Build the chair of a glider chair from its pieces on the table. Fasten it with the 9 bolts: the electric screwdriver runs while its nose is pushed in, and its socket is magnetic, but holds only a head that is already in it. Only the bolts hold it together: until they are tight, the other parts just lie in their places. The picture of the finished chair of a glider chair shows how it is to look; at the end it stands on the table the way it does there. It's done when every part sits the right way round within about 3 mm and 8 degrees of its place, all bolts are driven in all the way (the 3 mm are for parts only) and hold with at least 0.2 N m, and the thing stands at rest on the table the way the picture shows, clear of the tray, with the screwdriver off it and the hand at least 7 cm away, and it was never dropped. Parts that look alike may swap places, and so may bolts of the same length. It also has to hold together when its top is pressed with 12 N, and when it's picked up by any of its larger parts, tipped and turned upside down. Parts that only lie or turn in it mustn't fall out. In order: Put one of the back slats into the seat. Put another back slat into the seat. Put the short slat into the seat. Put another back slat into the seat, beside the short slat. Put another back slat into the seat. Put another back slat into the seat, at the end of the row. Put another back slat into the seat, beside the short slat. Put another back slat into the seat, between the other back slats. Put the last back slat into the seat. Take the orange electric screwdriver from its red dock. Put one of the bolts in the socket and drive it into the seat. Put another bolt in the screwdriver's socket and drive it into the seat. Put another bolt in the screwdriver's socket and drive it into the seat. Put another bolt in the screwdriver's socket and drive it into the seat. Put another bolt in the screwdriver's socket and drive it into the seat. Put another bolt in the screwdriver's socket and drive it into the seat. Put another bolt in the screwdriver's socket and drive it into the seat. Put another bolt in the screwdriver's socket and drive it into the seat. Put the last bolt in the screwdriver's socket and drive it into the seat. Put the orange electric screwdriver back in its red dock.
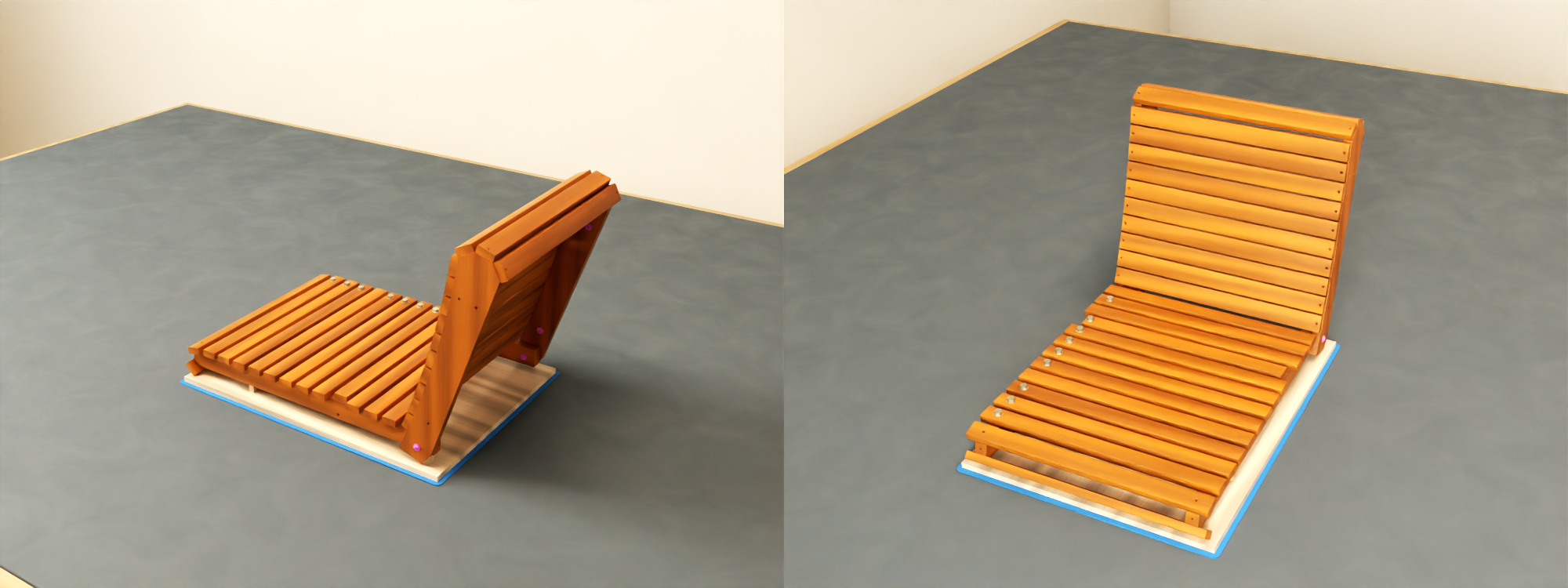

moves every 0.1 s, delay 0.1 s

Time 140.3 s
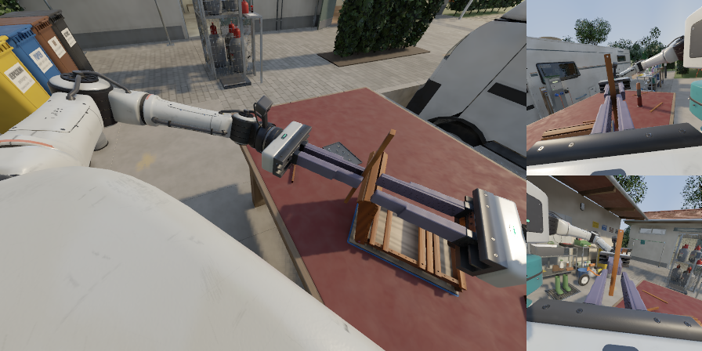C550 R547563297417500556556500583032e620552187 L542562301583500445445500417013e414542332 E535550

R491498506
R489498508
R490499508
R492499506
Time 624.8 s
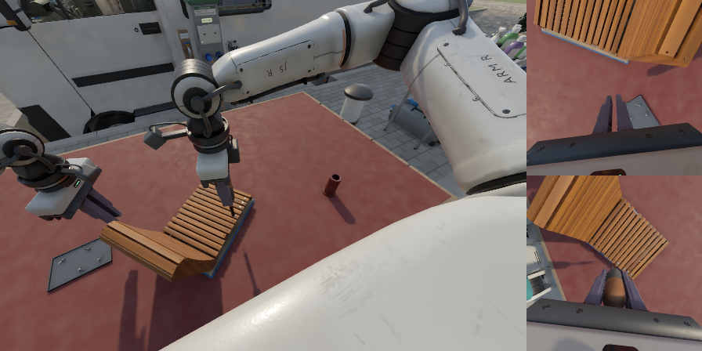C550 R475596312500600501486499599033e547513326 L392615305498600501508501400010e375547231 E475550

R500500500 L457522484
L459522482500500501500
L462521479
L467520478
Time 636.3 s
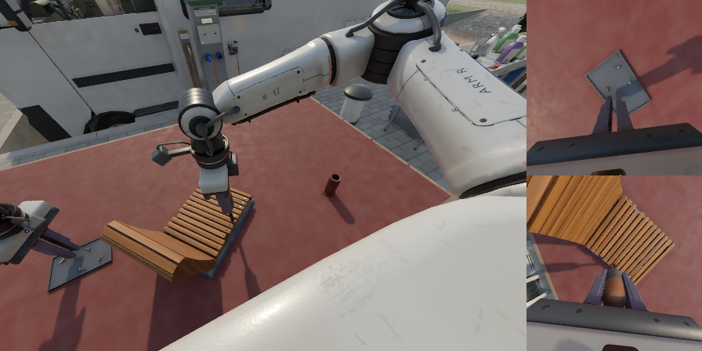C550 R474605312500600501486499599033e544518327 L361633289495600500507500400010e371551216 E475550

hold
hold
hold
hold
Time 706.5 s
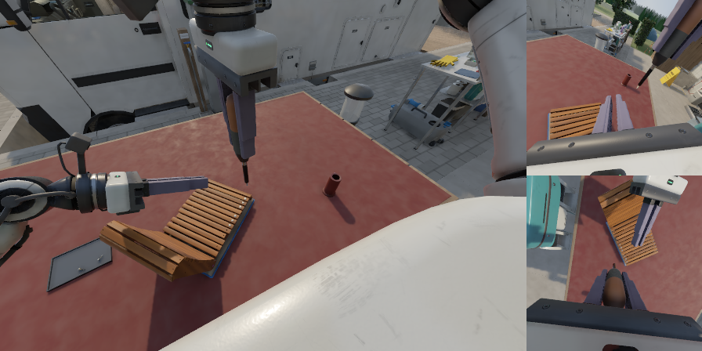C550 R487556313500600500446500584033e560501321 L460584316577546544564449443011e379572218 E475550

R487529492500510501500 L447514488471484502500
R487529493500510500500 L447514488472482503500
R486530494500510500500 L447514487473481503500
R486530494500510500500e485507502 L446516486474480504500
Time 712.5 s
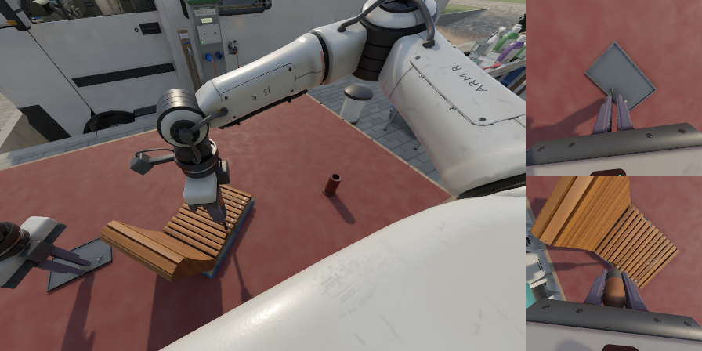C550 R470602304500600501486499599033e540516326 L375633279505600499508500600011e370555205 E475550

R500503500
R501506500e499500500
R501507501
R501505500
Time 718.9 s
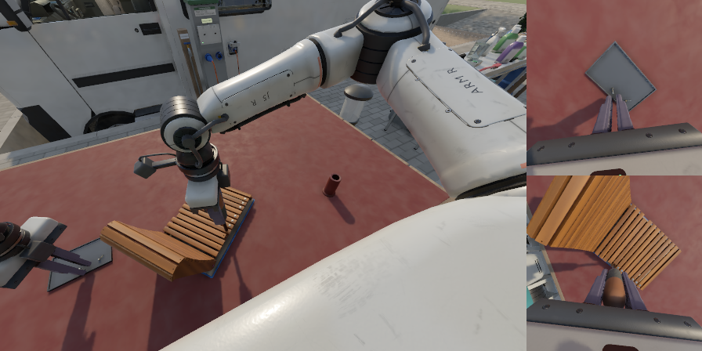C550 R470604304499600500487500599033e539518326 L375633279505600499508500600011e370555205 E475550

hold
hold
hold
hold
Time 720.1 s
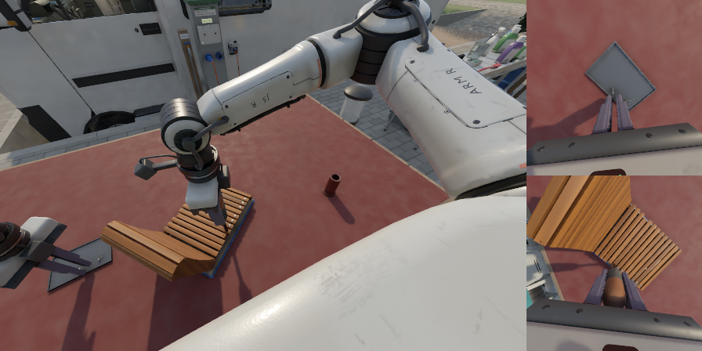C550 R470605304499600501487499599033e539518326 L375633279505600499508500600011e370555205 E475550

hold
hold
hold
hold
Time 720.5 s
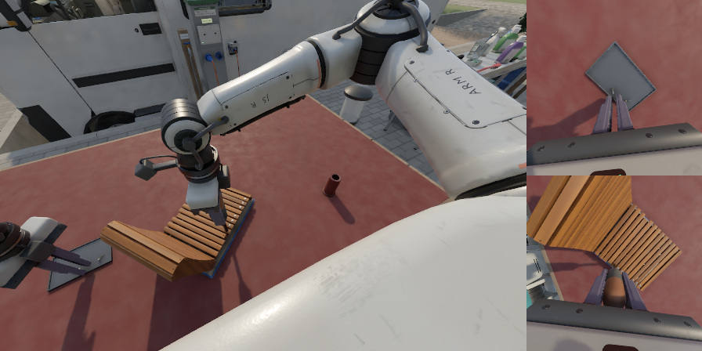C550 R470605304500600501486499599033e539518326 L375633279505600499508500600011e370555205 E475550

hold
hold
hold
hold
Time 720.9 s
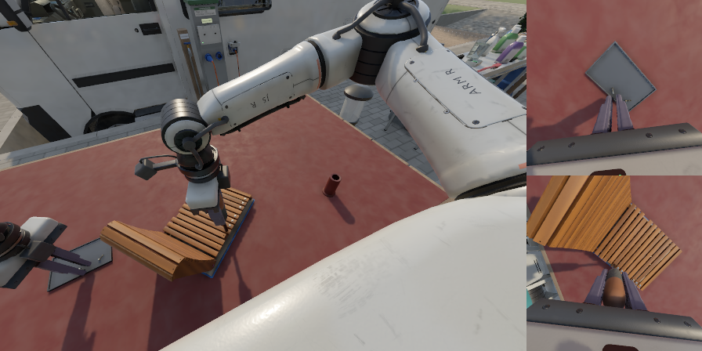C550 R470605304500600501487499599033e539518326 L375633279505600499508500600011e370555205 E475550

hold
hold
hold
hold
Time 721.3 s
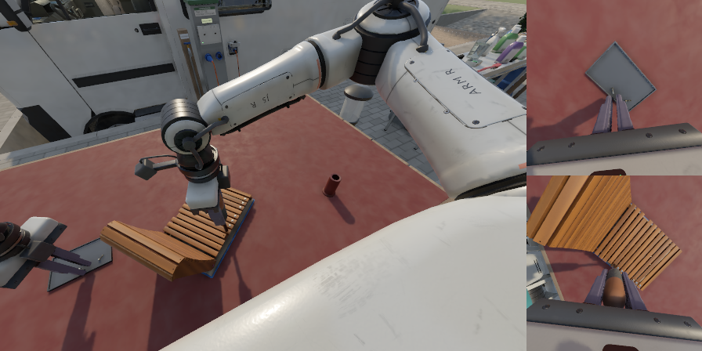C550 R470605304500600501487499599033e539518326 L375633279505600499508500600011e370555205 E475550

hold
hold
hold
hold
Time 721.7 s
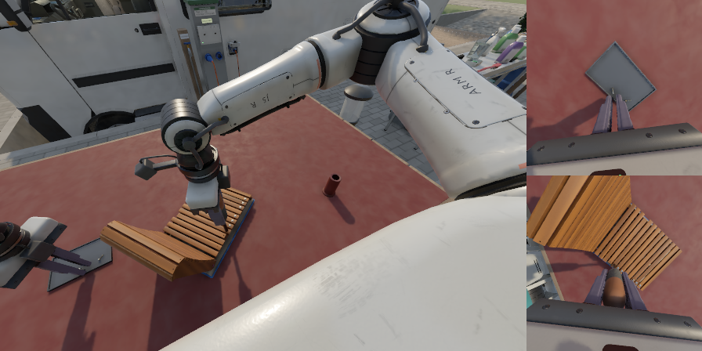C550 R470605304500600501487499599033e539518326 L375633279505600499508500600011e370555205 E475550

hold
hold
hold
hold
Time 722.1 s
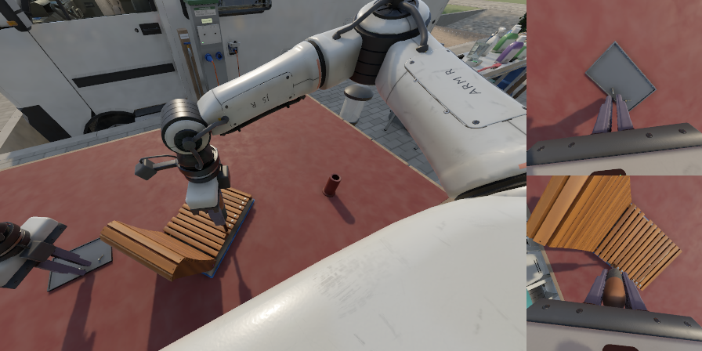C550 R470605304500600501487499599033e539518326 L375633279505600499508500600011e370555205 E475550

hold
hold
hold
hold
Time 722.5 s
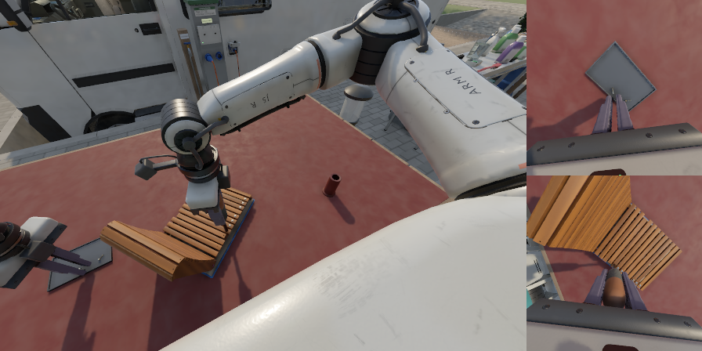C550 R470605304500600501487499599033e539518326 L375633279505600499508500600011e370555205 E475550

hold
hold
hold
hold
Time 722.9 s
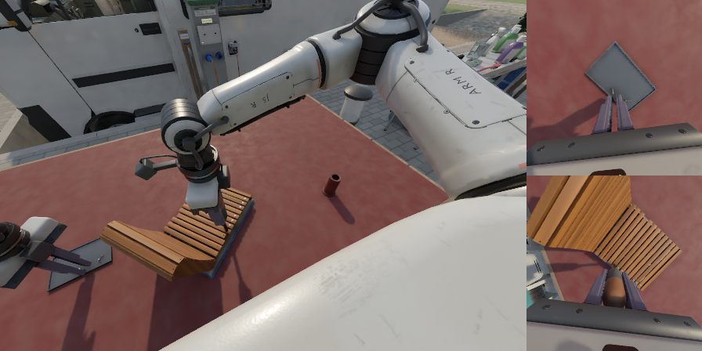C550 R470605304500600501487499599033e539518326 L375633279505600499508500600011e370555205 E475550

hold
hold
hold
hold
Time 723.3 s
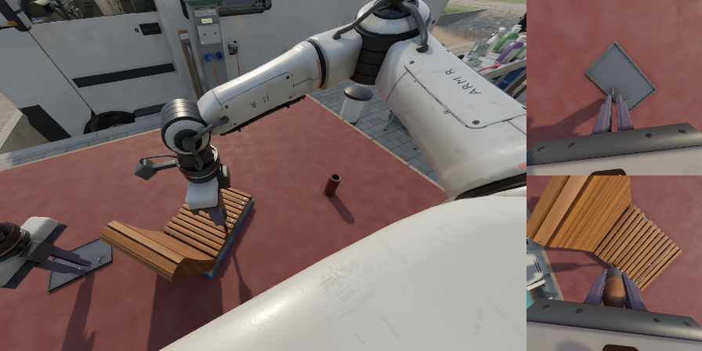C550 R470605304500600501487499599033e539518326 L375633279505600499508500600011e370555205 E475550

hold
hold
hold
hold
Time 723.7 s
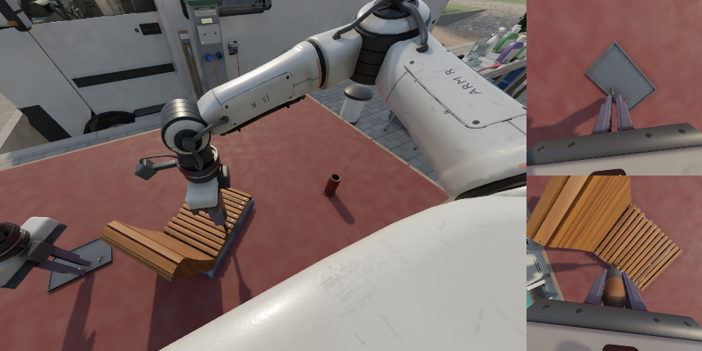C550 R470605304500600501487499599033e539518326 L375633279505600499508500600011e370555205 E475550

hold
hold
hold
hold
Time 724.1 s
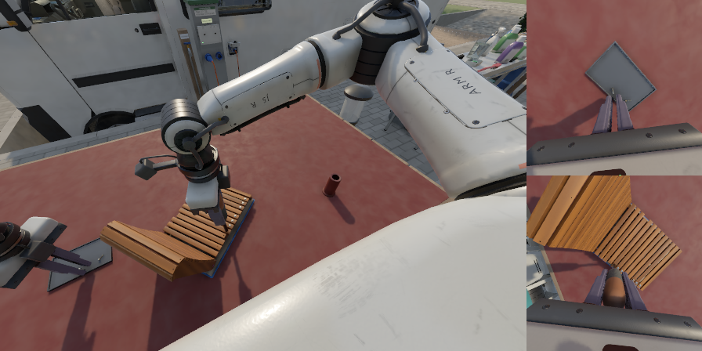C550 R470605304500600501487499599033e539518326 L375633279505600499508500600011e370555205 E475550

hold
hold
hold
hold
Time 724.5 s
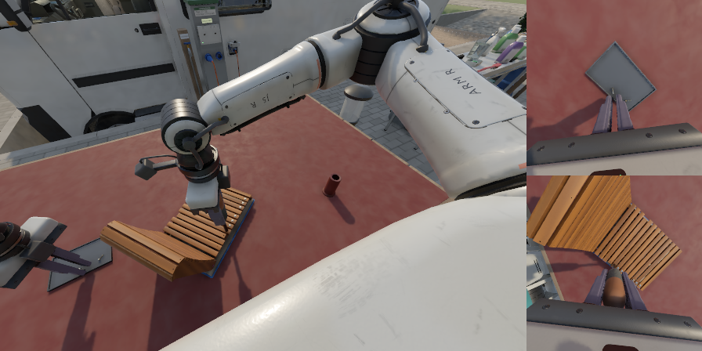C550 R470605304500600501487499599033e539518326 L375633279505600499508500600011e370555205 E475550

hold
hold
hold
hold
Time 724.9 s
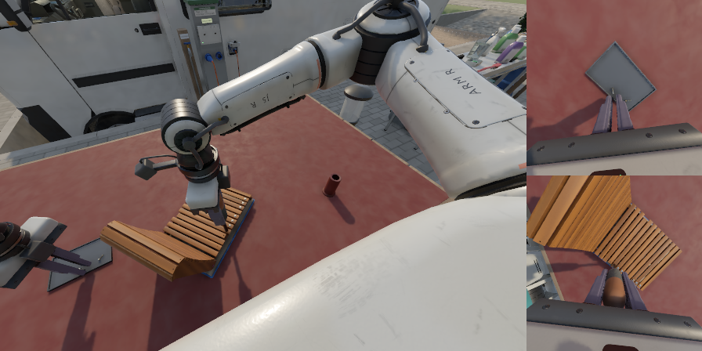C550 R470605304500600501487499599033e539518326 L375633279505600499508500600011e370555205 E475550

hold
hold
hold
hold
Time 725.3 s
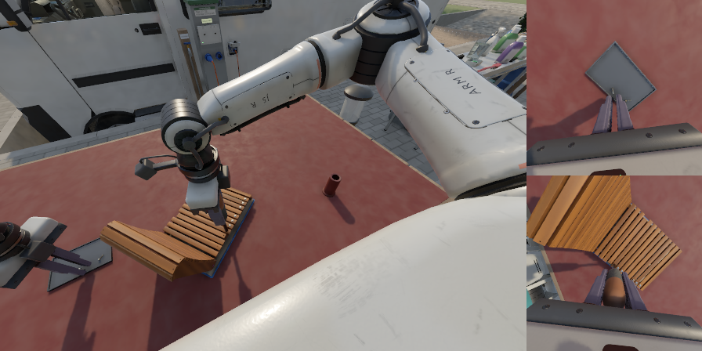C550 R470605304500600501487499599033e539518326 L375633279505600499508500600011e370555205 E475550

hold
hold
hold
hold
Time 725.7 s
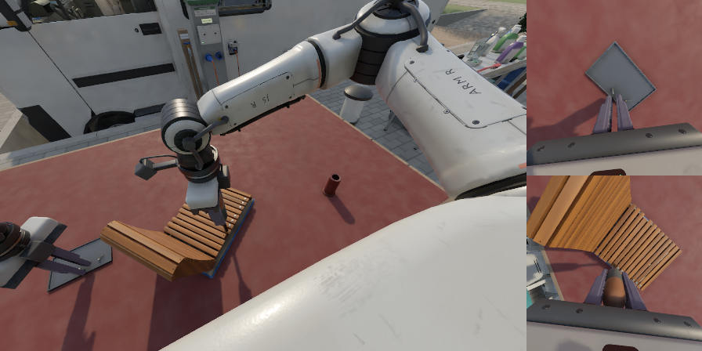C550 R470605304500600501487499599033e539518326 L375633279505600499508500600011e370555205 E475550

hold
hold
hold
hold
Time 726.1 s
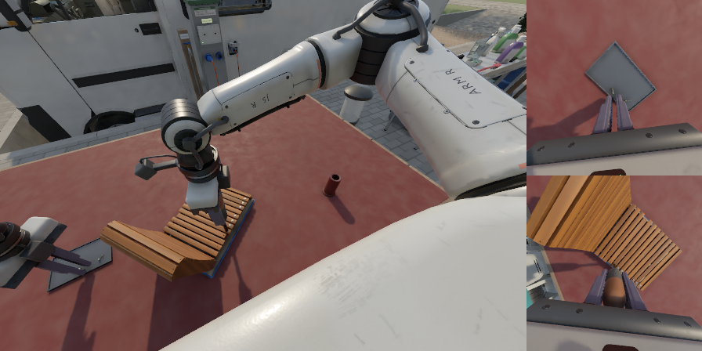C550 R470605304500600501487499599033e539518326 L375633279505600499508500600011e370555205 E475550

hold
hold
hold
hold
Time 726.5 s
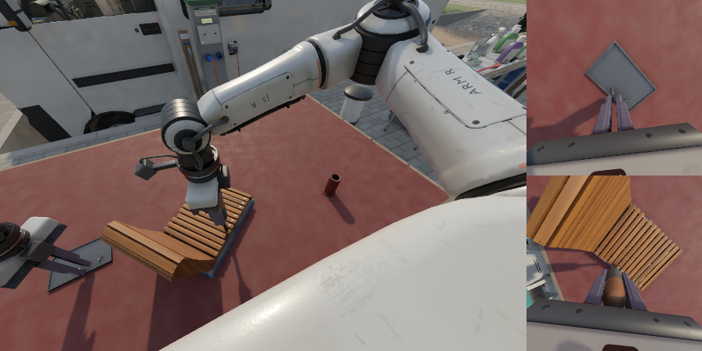C550 R470605304500600501487499599033e539518326 L375633279505600499508500600011e370555205 E475550

hold
hold
hold
hold
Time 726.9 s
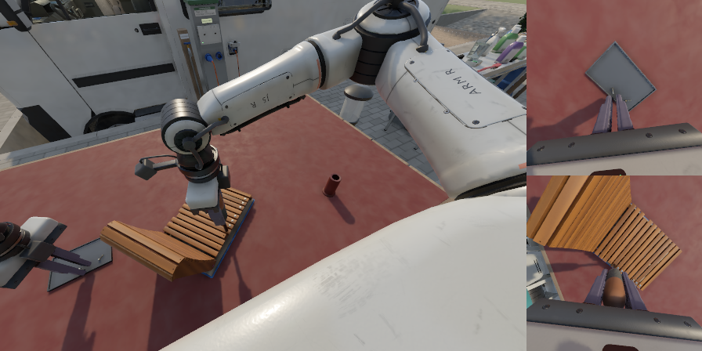C550 R470605304500600501487499599033e539518326 L375633279505600499508500600011e370555205 E475550

hold
hold
hold
hold
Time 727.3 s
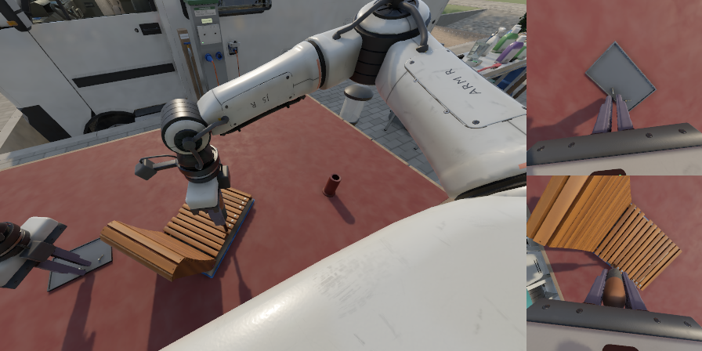C550 R470605304500600501487499599033e539518326 L375633279505600499508500600011e370555205 E475550

hold
hold
L500500500500500500503
L498498500500500501500
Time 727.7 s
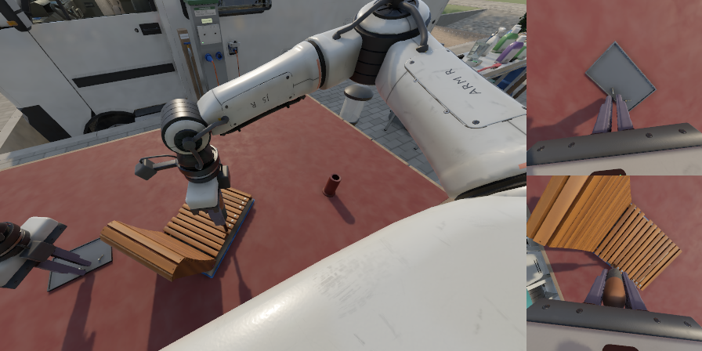C550 R470605304500600501487499599033e539518326 L375633279505600499508500600011e370555205 E475550

L495497499500500502490
L492499497500501502500
L490502497500501503500
L492505497501501503500
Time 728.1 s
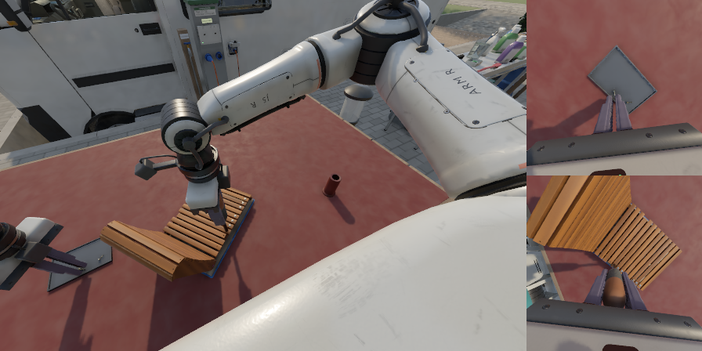C550 R470605304499600501487499599033e539518326 L373632278503600499508500600000e370555204 E475550

L496506498
L498505499
L499503500
L500504500
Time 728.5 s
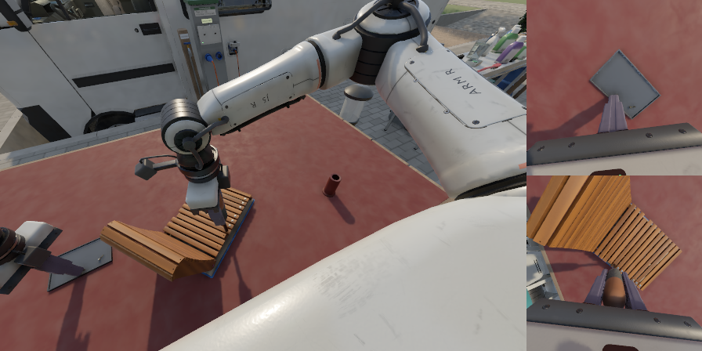C550 R470605304500600501487499599033e539518326 L371635277501600500509500600000e370555203 E475550

L500505500
L500504501
L501502503
L501502506
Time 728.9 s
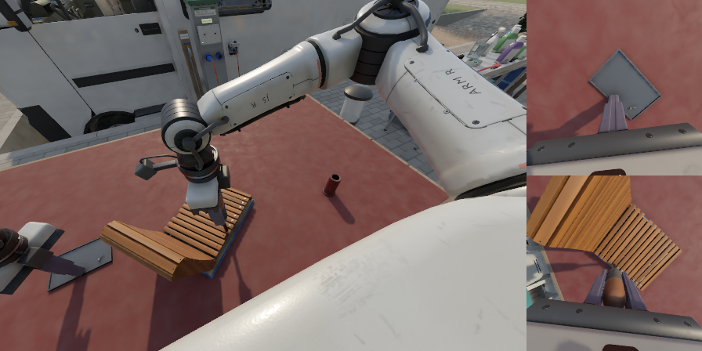C550 R470605304499600501487499599033e539518326 L371636278500600500509500600000e370555203 E475550

L501502508
L501502510
L501502511
L501502509
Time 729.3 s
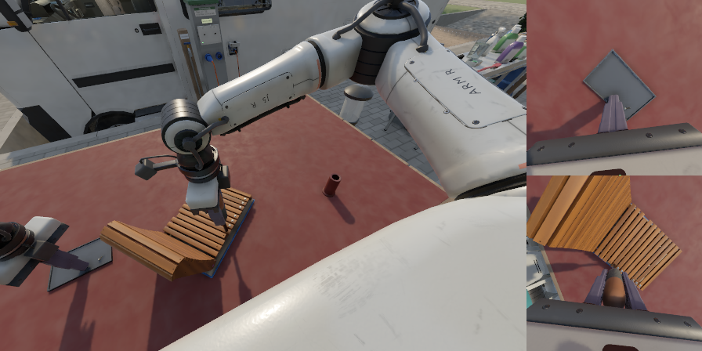C550 R470605304499600501487499599033e539518326 L371636282500600500509500600000e371557208 E475550

L501502507
L500500504
L500498502
L500497501
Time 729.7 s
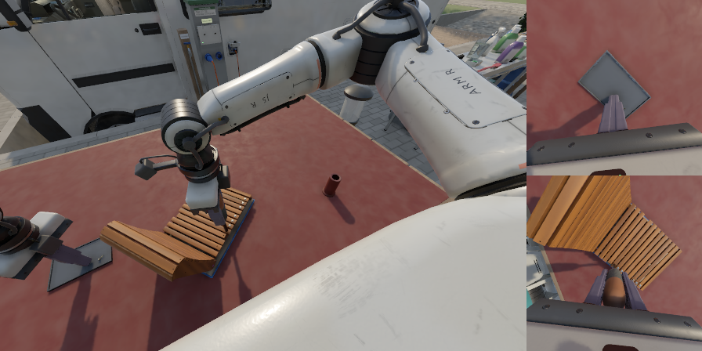C550 R470605304499600501487499599033e539518326 L372635284500600500509500600000e371557209 E475550

L500495501500500500514
L500496500500497500506
L501496499500493500509
L504495496500486499500
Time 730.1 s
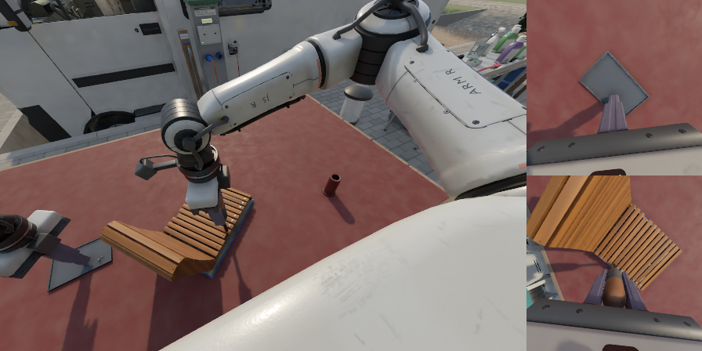C550 R470605304500600501487499599033e539518326 L372633284500600500504500600014e371557209 E475550

L506493495500480498496
L506493495500478497500
L506493495500479497500
L505495496500484498500
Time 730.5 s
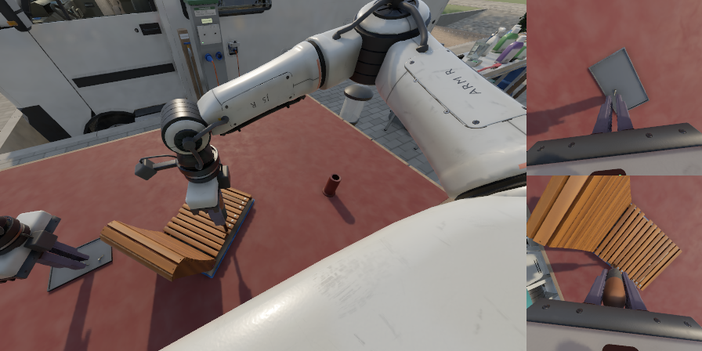C550 R470605304500600501487499599033e539518326 L375630282504600501474500596010e371556206 E475550

L503497498500490498500
L502499500500495499500
L501500500
hold
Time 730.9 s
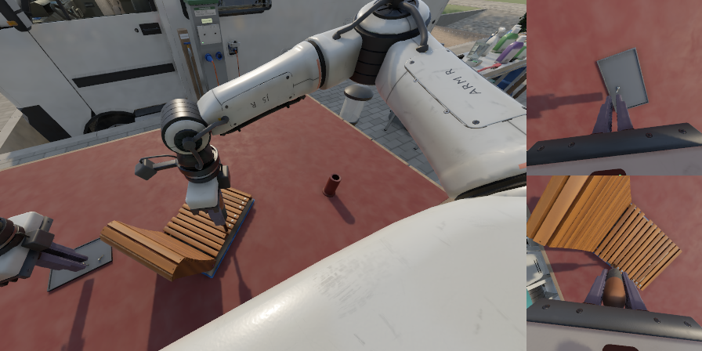C550 R470605304500600501487499599033e539518326 L376629281505600502464500593010e370555205 E475550

hold
hold
hold
hold
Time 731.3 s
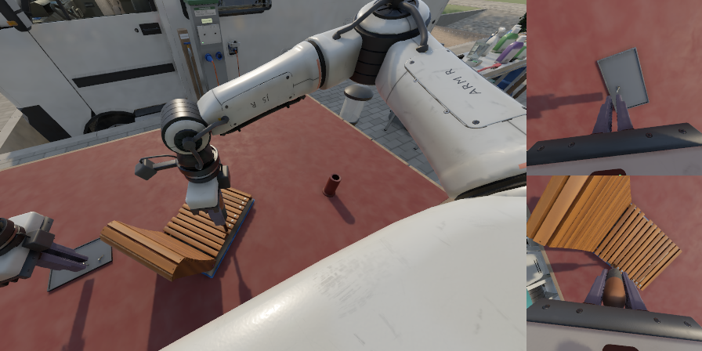C550 R470605304500600501487499599033e539518326 L376629281505600502464500593010e370555205 E475550

hold
hold
hold
hold
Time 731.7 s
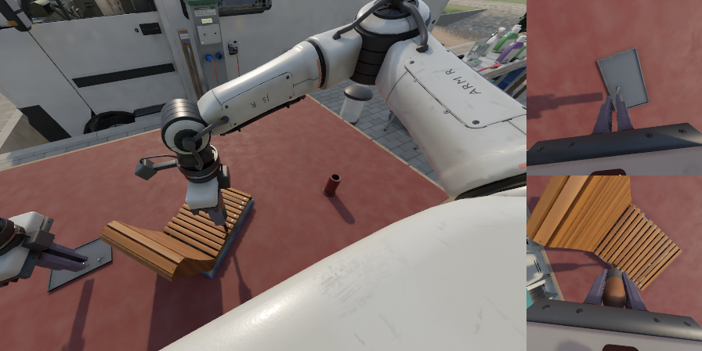C550 R470605304500600501487499599033e539518326 L376629281505600502464500593010e370555205 E475550

hold
hold
hold
hold
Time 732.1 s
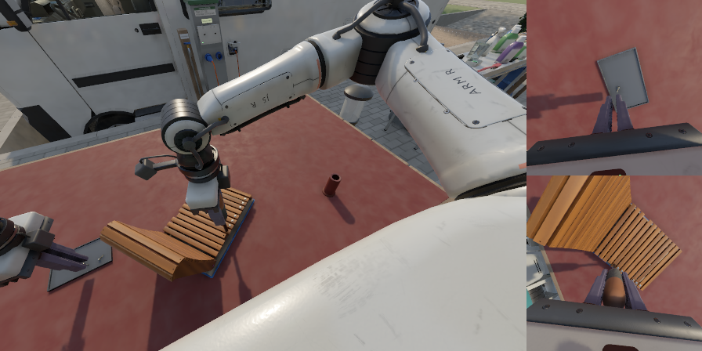C550 R470605304500600501487499599033e539518326 L376629281505600502464500593010e370555205 E475550

hold
hold
hold
hold
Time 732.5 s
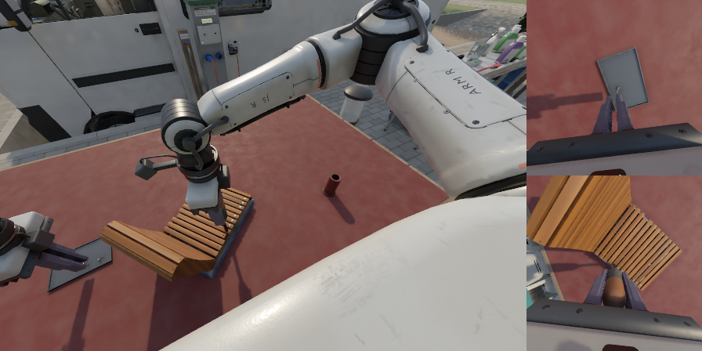C550 R470605304500600501487499599033e539518326 L376629281505600502464500593010e370555205 E475550

hold
hold
hold
hold
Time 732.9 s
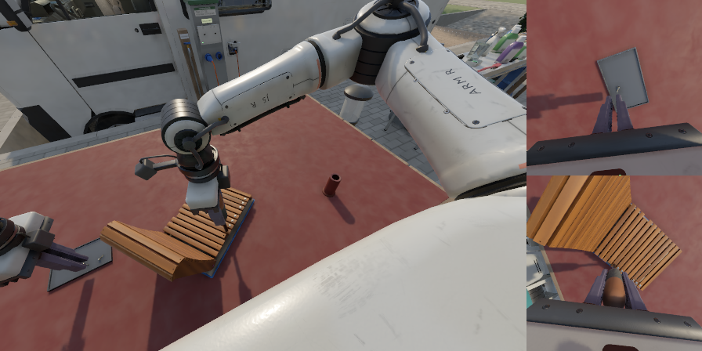C550 R470605304500600501487499599033e539518326 L376629281505600502464500593010e370555205 E475550

hold
hold
hold
hold
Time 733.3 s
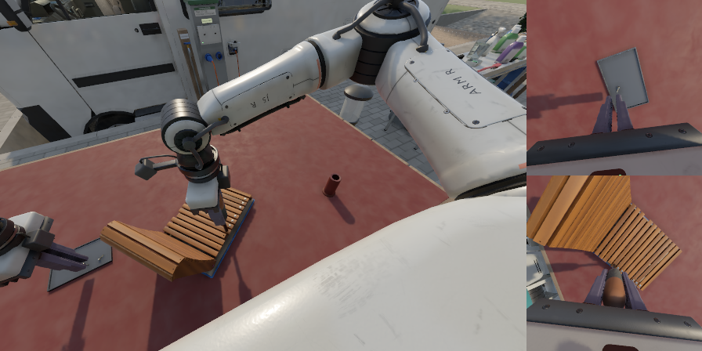C550 R470605304500600501487499599033e539518326 L376629281505600502464500593010e370555205 E475550

hold
hold
hold
hold
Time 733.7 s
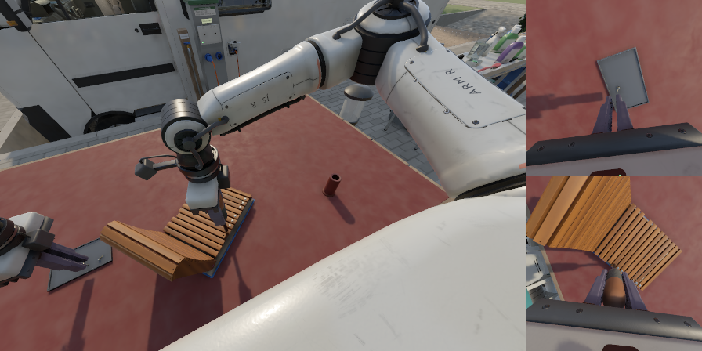C550 R470605304500600501487499599033e539518326 L376629281505600502464500593010e370555205 E475550

hold
hold
hold
hold
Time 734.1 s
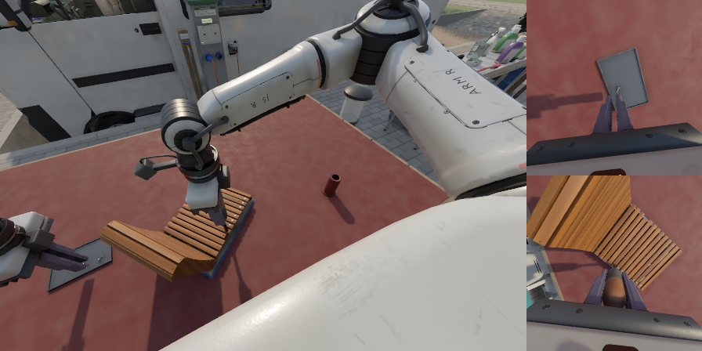C550 R470605304500600501487499599033e539518326 L376629281505600502464500593010e370555205 E475550

hold
hold
hold
R501503499 L499501501500501500500
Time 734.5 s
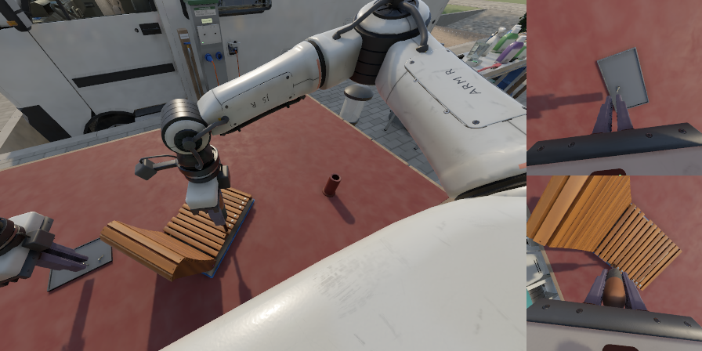C550 R470605304500600501487499599033e539518326 L376629281505600502464500593010e370555205 E475550

R500500499 L498504502500504500500
R500496499 L498509503500506500500
R500494499 L497513505500509500500
R500492499 L496515505500509500500
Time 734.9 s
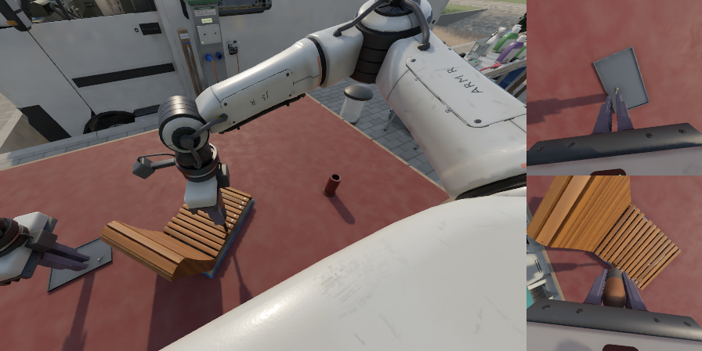C550 R470604304500600501487499599033e539517326 L375632282505600501471500596010e371556205 E475550

R500488499 L498513503500506500500
R500488500 L499510501500503500500
R500489500 L499506501
R500492500 L500503500
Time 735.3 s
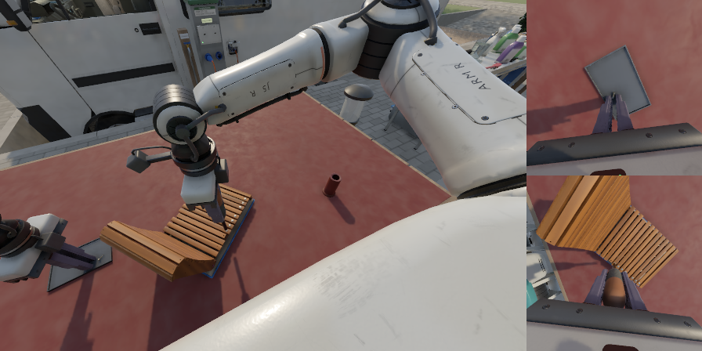C550 R470599304500600500487500599033e540516326 L374637283505600501479500598010e372558208 E475550

R500496500
hold
hold
R500499500 L500501500500500500490
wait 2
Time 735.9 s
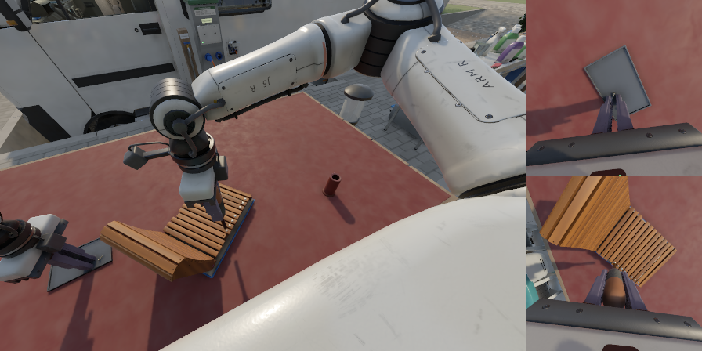C550 R470598304500600500487500599033e540515326 L374637283505600501479500598010e372558208 E475550

hold
hold
hold
hold
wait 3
